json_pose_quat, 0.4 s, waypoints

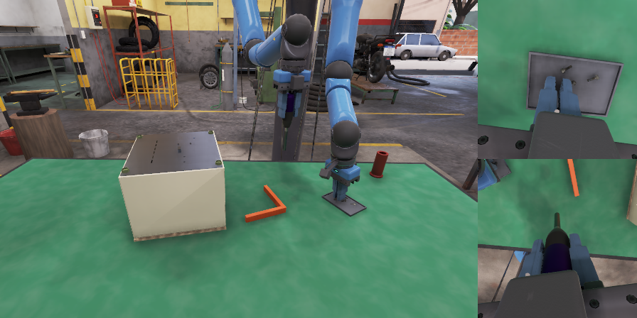R 468 160 275, -1 0 -100, 70 -71 -1, 31. L 444 353 21, -13 9 -99, 57 82 0, 7. Base. Camera 1181 369 492, -78 -42 -46, -47 88 1
{"right": {"position": [0.468, 0.160, 0.275], "rotation": [0.002, -0.926, -0.378, 0.003], "gripper": 0.031}, "left": {"position": [0.444, 0.353, 0.021], "rotation": [0.076, -0.295, -0.952, -0.026], "gripper": 0.007}, "base": [0.000, 0.000, 0.000]}

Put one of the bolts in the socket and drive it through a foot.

{"right": {"position": [0.468, 0.160, 0.276], "gripper": 0.021}, "left": {"position": [0.443, 0.353, 0.017], "rotation": [0.074, -0.295, -0.952, -0.027], "gripper": 0.009}}
